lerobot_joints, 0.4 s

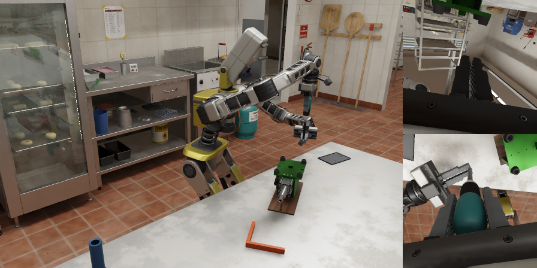R joints 117 4 -85 68 -67 105 -110, 430 30 336, 0 0 -100, -1 -100 0, 35. L joints 31 47 -42 111 -55 39 -67, 425 39 171, 17 -98 -8, 99 17 0, 4. Torso joints 330. Base. Camera 799 -1554 798, -47 81 -35, 86 51 -1
{"right_j1.pos": 116.9, "right_j2.pos": 3.6, "right_j3.pos": -84.7, "right_j4.pos": 68.5, "right_j5.pos": -66.8, "right_j6.pos": 105.5, "right_j7.pos": -110.1, "right_grip.pos": 31, "left_j1.pos": 31.5, "left_j2.pos": 47.0, "left_j3.pos": -42.2, "left_j4.pos": 110.7, "left_j5.pos": -55.3, "left_j6.pos": 39.0, "left_j7.pos": -67.2, "left_grip.pos": 4, "t1.pos": 329.8, "forward.pos": 0.0, "left.pos": 0.0, "turn_left.pos": 0.0}

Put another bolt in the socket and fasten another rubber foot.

{"right_j1.pos": 118.0, "right_j2.pos": 3.7, "right_j3.pos": -86.3, "right_j4.pos": 68.5, "right_j5.pos": -65.5, "right_j6.pos": 104.5, "right_j7.pos": -110.5, "right_grip.pos": 23, "left_j1.pos": 32.2, "left_j2.pos": 47.6, "left_j3.pos": -43.2, "left_j4.pos": 110.7, "left_j5.pos": -54.2, "left_j6.pos": 38.4, "left_j7.pos": -67.9, "left_grip.pos": 16, "t1.pos": 329.9, "forward.pos": 0.0, "left.pos": 0.0, "turn_left.pos": 0.0}
